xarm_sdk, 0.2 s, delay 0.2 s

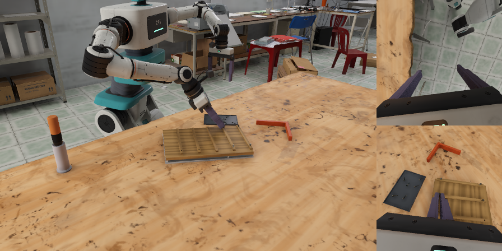R 515 -241 47, 53 26 -81, 44 -90 0, 6. L 375 299 62, 0 1 -100, -97 23 0, 116. Base. Camera 751 -1279 580, -30 84 -45, 94 34 0
right.set_servo_cartesian([515.2, -241.3, 46.9, -179.7, -36.2, 26.2])
right.set_gripper_position(40)
left.set_servo_cartesian([375.5, 299.3, 62.3, -179.8, 0.3, -103.5])
left.set_gripper_position(769)
base.move(0.0, 0.0, 0.0)

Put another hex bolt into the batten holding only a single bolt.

right.set_servo_cartesian([513.9, -241.6, 47.9, -179.7, -35.7, 26.1])
right.set_gripper_position(0)
left.set_servo_cartesian([375.7, 299.2, 62.2, -179.9, 0.3, -103.5])
